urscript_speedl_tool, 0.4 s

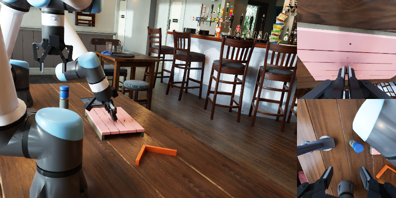R -330 196 1012, 0 100 0, 93 0 36, 64. L -116 411 1161, 37 89 29, -52 -6 85, 6. Camera 1239, 3 27 96, 100 -10 0

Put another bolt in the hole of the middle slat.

speedl(in_tool([0.000, 0.000, 0.000, 0.00, 0.00, 0.00]), a=5) # right
rq_move(63) # right
speedl(in_tool([-0.003, 0.000, -0.005, 0.00, 0.00, 0.00]), a=5) # left
rq_move(255) # left
